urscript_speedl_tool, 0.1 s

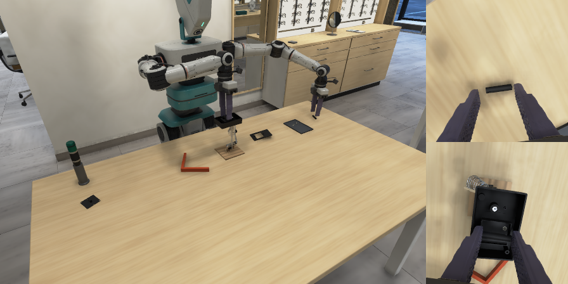R 45 568 1151, 2 99 -11, 48 -11 -87, 44. L 610 745 1521, 0 100 0, 13 0 -99, 53. Base. Camera 784, -2 53 85, 100 3 0

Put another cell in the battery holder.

speedl(in_tool([0.011, -0.001, 0.020, 0.00, 0.00, 0.00]), a=5) # right
rq_move(171) # right
speedl(in_tool([0.000, 0.000, 0.000, 0.00, 0.00, 0.00]), a=5) # left
rq_move(150) # left
set_base([0.000, 0.000, 0.00])
